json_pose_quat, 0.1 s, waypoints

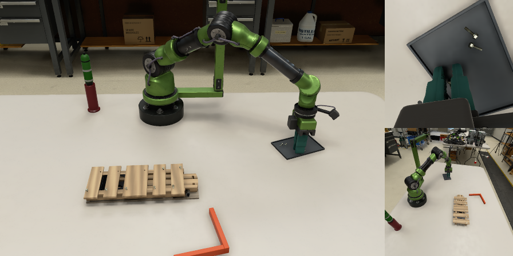R 247 461 16, 8 0 -100, -100 -1 -8, 11. Camera 1177 86 723, -83 2 -56, 3 100 0
{"arm": {"position": [0.247, 0.461, 0.016], "rotation": [0.029, -0.710, 0.703, -0.030], "gripper": 0.011}}

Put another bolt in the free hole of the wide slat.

{"arm": {"position": [0.248, 0.462, 0.015], "rotation": [0.028, -0.711, 0.702, -0.030], "gripper": 0.004}}
